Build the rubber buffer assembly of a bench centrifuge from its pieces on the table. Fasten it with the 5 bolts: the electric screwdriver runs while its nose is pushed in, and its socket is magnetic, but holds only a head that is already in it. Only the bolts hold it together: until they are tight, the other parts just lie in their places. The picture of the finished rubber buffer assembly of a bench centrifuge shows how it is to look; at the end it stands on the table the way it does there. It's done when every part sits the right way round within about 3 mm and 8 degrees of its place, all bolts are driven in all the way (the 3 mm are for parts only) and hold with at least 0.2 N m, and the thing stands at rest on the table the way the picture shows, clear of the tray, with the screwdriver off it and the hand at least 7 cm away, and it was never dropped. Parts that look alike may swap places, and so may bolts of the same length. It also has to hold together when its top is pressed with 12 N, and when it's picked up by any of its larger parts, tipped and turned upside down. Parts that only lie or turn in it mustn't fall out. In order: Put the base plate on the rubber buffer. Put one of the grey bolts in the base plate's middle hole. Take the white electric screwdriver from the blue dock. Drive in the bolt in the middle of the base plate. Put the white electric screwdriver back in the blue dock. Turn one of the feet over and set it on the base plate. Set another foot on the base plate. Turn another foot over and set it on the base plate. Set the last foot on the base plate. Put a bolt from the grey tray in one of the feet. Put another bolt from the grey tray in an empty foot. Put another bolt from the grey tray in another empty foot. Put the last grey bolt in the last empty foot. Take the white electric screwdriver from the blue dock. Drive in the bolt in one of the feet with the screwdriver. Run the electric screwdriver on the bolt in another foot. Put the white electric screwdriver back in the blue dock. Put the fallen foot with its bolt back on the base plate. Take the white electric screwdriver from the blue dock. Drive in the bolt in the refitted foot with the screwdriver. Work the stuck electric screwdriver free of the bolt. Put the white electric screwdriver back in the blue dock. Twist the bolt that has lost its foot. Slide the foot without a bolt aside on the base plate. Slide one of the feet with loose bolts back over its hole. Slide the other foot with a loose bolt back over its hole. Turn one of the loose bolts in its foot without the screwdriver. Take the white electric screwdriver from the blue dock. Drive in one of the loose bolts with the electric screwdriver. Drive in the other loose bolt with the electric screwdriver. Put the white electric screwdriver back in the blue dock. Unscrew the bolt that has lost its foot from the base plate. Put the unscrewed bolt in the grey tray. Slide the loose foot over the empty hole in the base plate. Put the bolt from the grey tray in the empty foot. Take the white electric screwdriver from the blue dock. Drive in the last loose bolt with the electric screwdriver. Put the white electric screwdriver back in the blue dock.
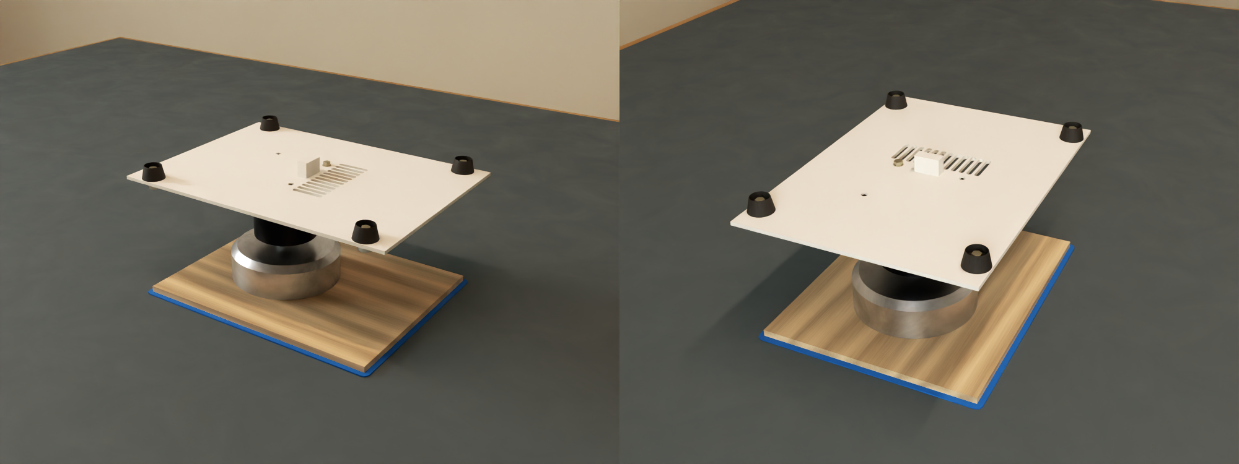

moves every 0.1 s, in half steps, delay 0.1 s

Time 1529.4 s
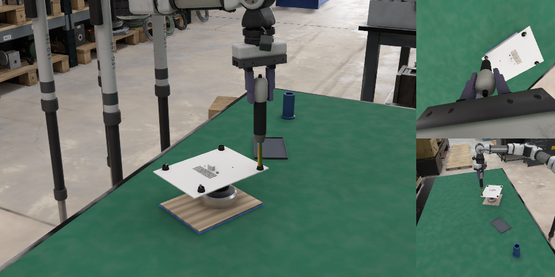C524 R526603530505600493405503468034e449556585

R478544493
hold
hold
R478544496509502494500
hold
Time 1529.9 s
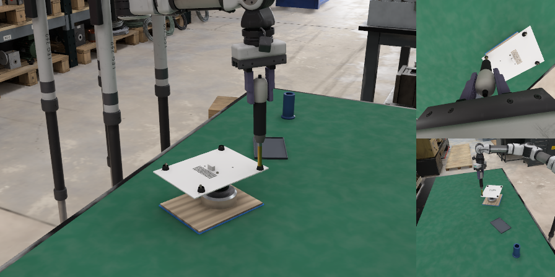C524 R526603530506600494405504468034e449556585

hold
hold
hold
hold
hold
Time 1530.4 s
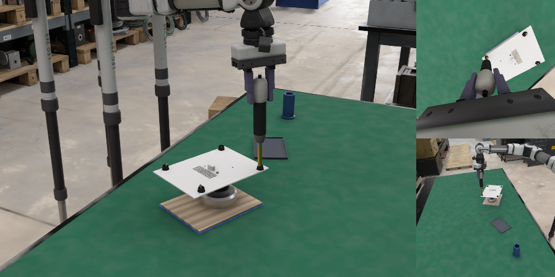C524 R526603530506600494405504468034e449557585

R478546496505502496500
R480546500
R480546503502502497500
R482546504502502497500
R482546507500502497500
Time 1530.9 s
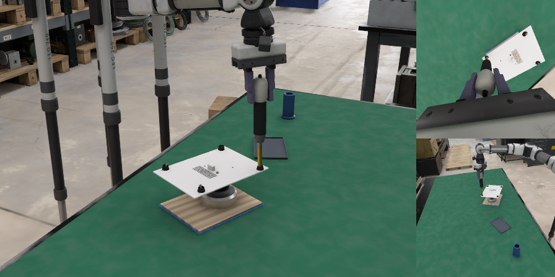C524 R526603531506600493405504469035e449556585

R482546507
R482546507
R482546504501500496500
hold
hold
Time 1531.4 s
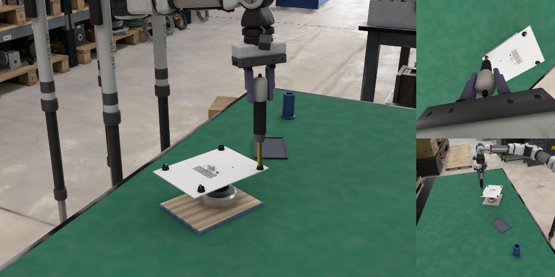C524 R526603531506599491405503469034e448556586

hold
hold
hold
hold
hold
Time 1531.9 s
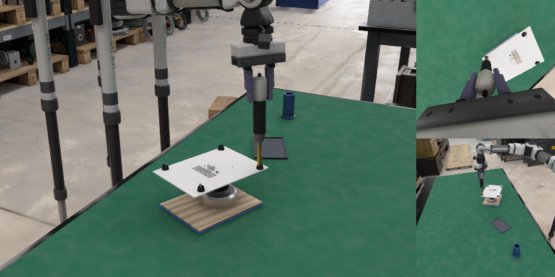C524 R525603532506599491405503469034e447556586

hold
R483548500506502495500
R482548497509502494500
R480548493511500496500
R480548493512500494500
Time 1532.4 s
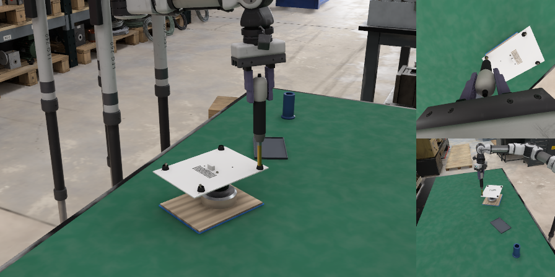C524 R526603531506599492405503469034e448556586

R476548492512500494500
R474550491514502495500
hold
R475550494511502496500
hold
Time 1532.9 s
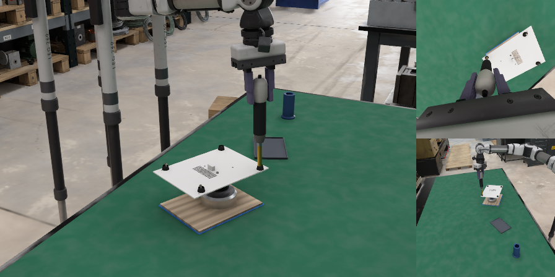C524 R526603530507600494405505468035e449557585

hold
hold
R475550494
hold
hold
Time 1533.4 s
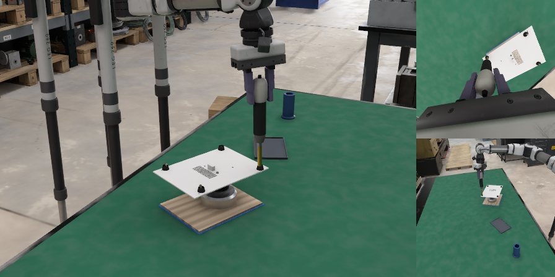C524 R526603530507600495405505468035e449557585

R475550494510502497500
hold
hold
hold
hold
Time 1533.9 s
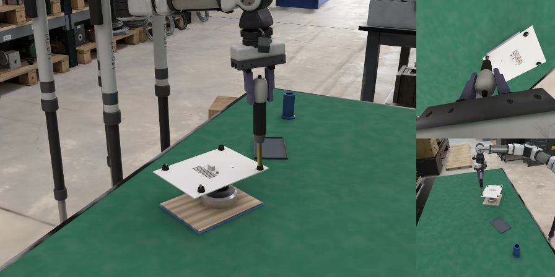C524 R526603530508600495406506468035e449557585

hold
hold
hold
hold
hold
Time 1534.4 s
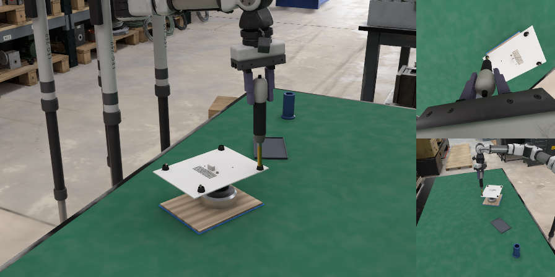C524 R526603530508600495406506468035e449557585

hold
hold
hold
hold
hold
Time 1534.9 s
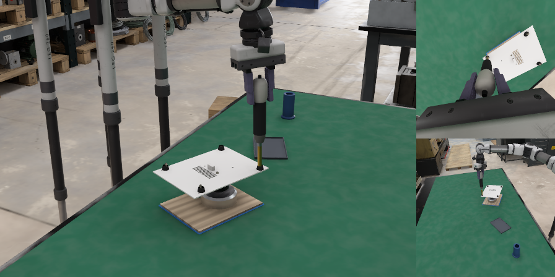C524 R526603530508600495406506468035e449557585

hold
hold
hold
hold
hold
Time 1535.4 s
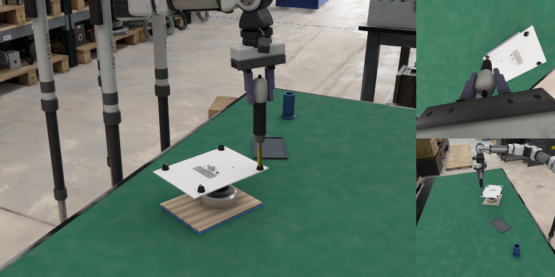C524 R526603530508600495406506468035e449557585

hold
hold
hold
hold
hold
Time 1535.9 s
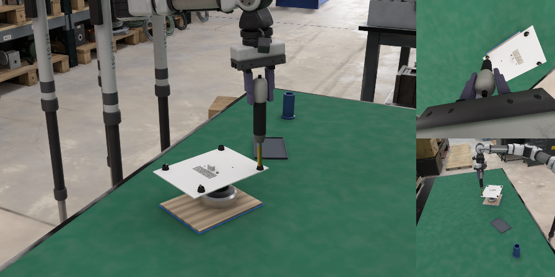C524 R526603530508600495406506468035e449557585

hold
hold
hold
hold
hold
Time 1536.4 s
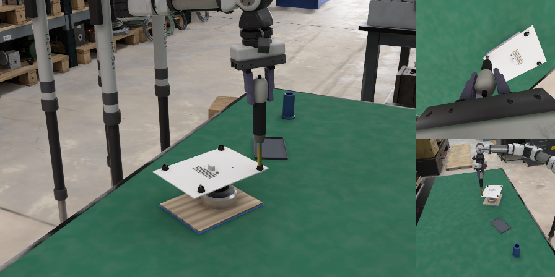C524 R526603530508600495406506468035e449557585

hold
hold
hold
hold
hold
